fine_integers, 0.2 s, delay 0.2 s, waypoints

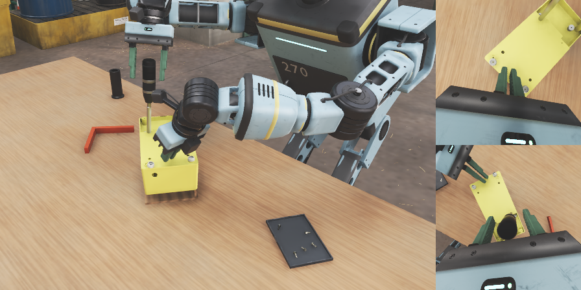R 588 -155 276, 31 20 -93, 69 -72 8, 60. L 651 -9 137, 0 -56 -83, -100 1 0, 7. Base. Camera 1160 668 656, -61 -61 -51, -71 70 0
58821,-15517,27590,-27917,-11497,-5730,6039,65060,-869,13739,18747,-18986,5728,720,0,0,0

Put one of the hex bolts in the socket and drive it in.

58815,-15518,27585,-27930,-11433,-5693,6039,65449,-1023,14997,16661,-22624,6549,1220,6,45,1
